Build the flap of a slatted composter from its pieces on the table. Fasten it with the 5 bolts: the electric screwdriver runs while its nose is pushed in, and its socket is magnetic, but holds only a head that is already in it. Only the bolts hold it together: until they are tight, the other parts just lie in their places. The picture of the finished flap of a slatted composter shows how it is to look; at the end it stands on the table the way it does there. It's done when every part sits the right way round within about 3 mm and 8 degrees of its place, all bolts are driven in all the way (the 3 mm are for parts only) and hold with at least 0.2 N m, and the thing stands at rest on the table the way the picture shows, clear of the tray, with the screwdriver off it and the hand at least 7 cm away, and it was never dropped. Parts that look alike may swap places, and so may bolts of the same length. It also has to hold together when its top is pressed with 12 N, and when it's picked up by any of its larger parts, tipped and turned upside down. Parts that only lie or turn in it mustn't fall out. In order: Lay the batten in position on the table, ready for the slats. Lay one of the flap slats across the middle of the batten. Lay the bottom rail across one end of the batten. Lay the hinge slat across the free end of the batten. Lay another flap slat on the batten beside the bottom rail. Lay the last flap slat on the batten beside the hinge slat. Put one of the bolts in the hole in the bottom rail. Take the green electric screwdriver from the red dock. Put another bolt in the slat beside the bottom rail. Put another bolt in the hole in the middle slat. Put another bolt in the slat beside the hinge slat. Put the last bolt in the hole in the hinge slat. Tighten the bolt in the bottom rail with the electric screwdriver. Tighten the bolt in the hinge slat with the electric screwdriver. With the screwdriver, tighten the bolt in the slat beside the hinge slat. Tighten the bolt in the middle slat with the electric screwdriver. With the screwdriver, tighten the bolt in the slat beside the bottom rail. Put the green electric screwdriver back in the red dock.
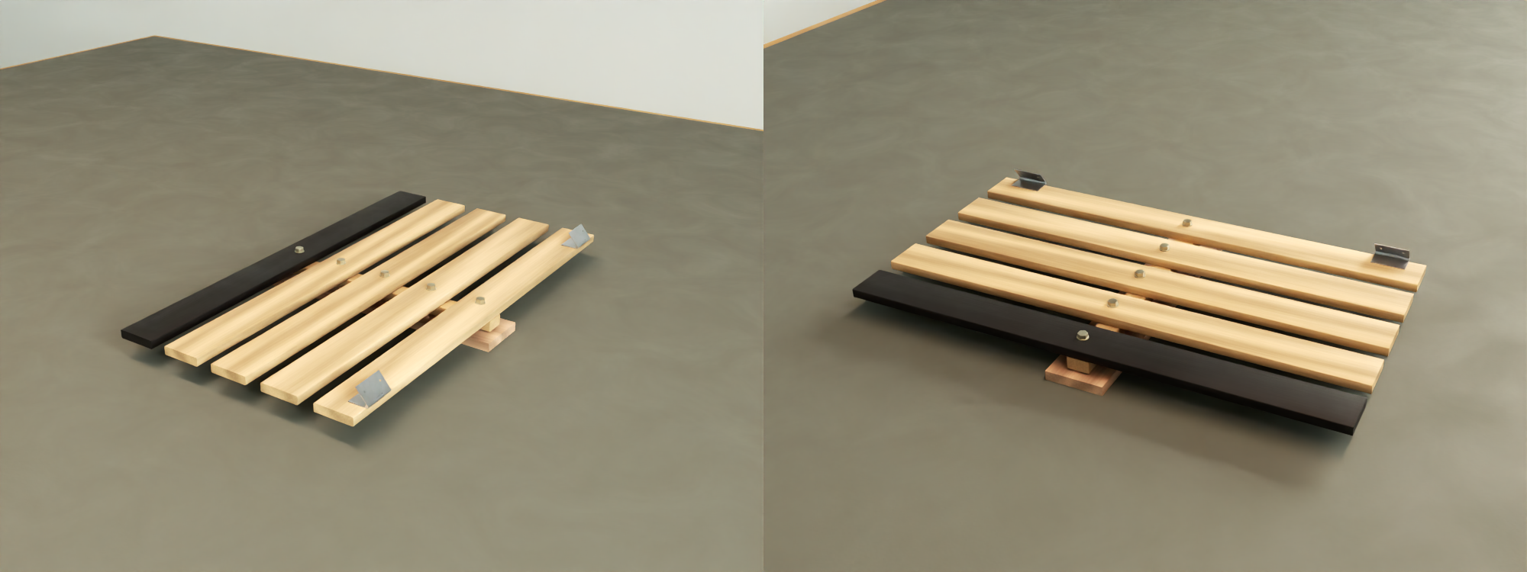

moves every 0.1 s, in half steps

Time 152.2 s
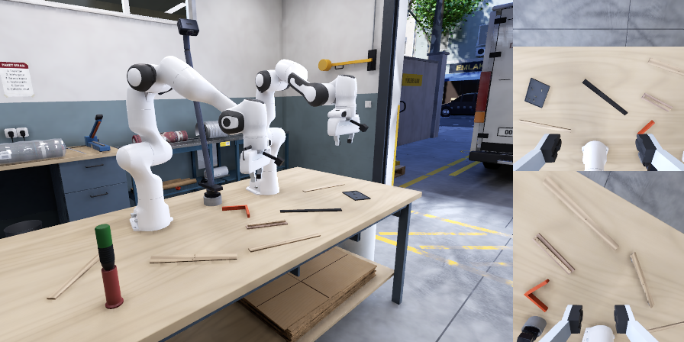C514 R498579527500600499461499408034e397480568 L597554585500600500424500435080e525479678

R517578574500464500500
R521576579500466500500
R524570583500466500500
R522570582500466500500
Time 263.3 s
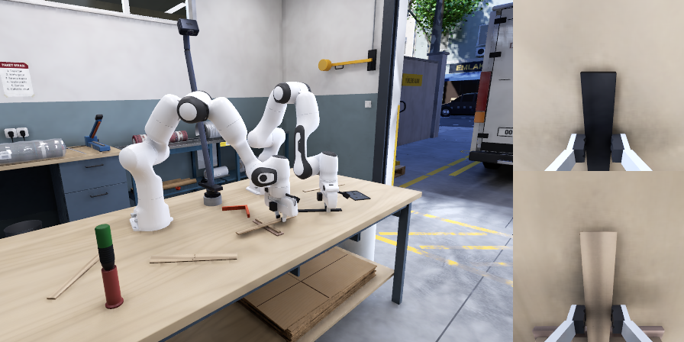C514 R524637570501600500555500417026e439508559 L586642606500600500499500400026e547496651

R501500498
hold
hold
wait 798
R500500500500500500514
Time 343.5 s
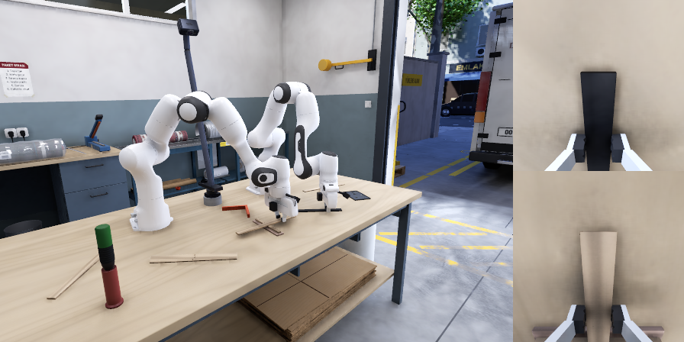C514 R524637570501600500555500417026e439508559 L586642606500600500499500400026e547496651

R500500500500500500509
hold
hold
R500496500 L500494500
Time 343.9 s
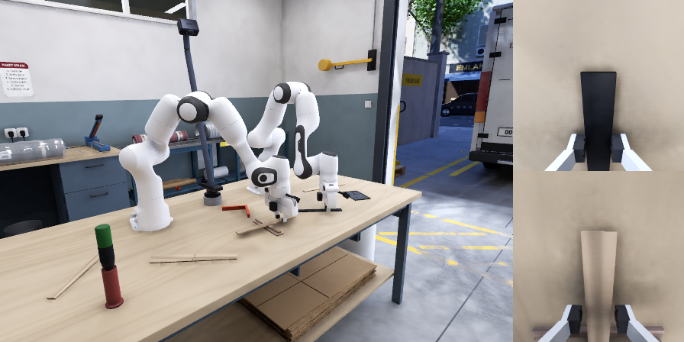C514 R524637570501600500555500417035e439508559 L586642606500600500499500400026e547496651

R499482502 L498480499
R497466498500504500511 L494460494500502500500
R491452480500512500500 L482440484500512500500
R482448461502524501500 L467432470500528500500
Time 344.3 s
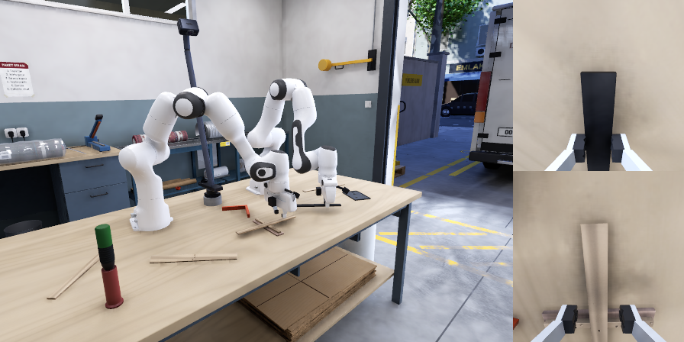C514 R523630568501600500550499414046e436504560 L584632604500600500493500400026e543491655

R469456443503544502500 L448444451500548500500
R457474436505562503500 L434464440502562501500
R452488430504568505500 L422480433500568500500
R454494429502568504500 L418486431499570502500
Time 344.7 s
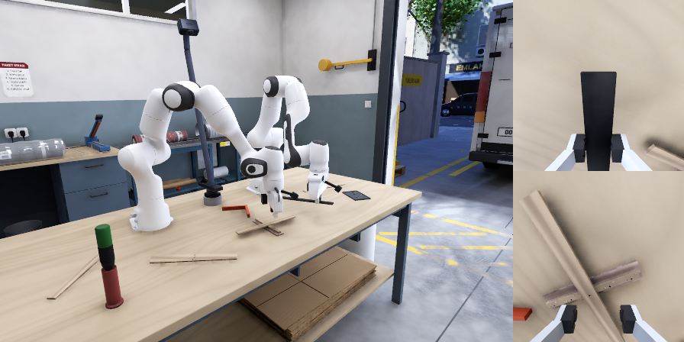C514 R515625555500600503509503400046e428497558 L569625591500600500451501413026e536487658

R456498430501568503500 L417490432499570502500
R455500428501568503500 L422490433499568502500
R455500428499568502500 L423492434499568502500
R454498427496568502500 L425492435499568502500
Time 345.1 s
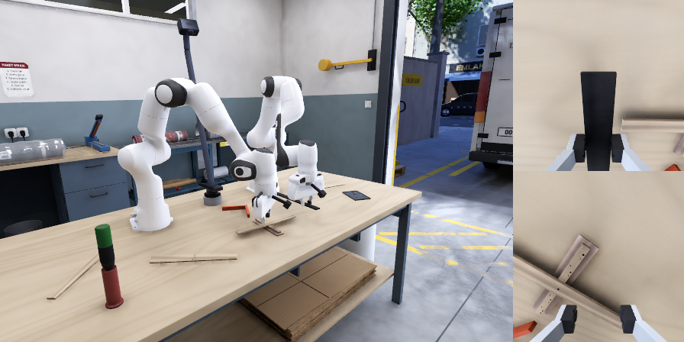C514 R505625540500600503460503408046e424494557 L553624578500600500414500448026e533488654

R450498429493566500500 L421490434499568502500
R444496427491566499500 L417490432498568499500
R439500427492566497500 L418488431498568499500
R441498428490566496500 L419488429499568502500
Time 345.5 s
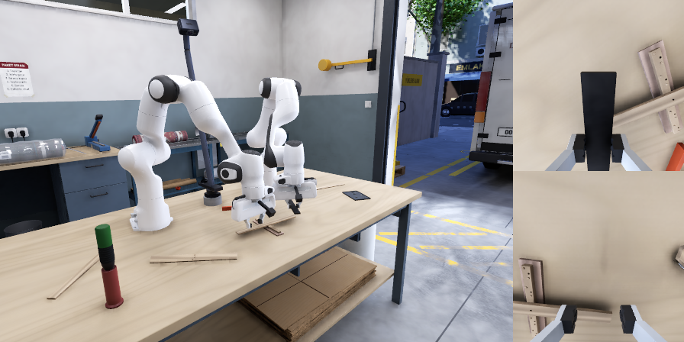C514 R494624524502600497421500438046e419491557 L536621563500600500400500496026e532491649

R439500432489566495500 L422490428499568502500
R437498435490566494500 L423494431499568502500
R431498436491566492500 L419494433498568499500
R431496436492566490500 L416496434498568499500
